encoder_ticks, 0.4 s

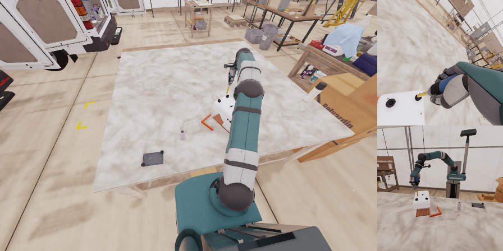R joints 23 56 43 48 -6, 763 -281 355, -9 -3 -100, 95 -31 -8, 28, tips 14 26 124, 24 68 125, 6 68 125. Torso joints 713. Base. Camera 14 159 896, 59 -10 -80, -17 -99 0
2306,2687,2541,2589,1980,28,14,26,124,24,68,125,6,68,125,713,0,0,2048

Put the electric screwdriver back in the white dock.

2246,2548,2746,2521,1981,13,18,54,114,22,52,120,6,58,121,713,0,0,2048
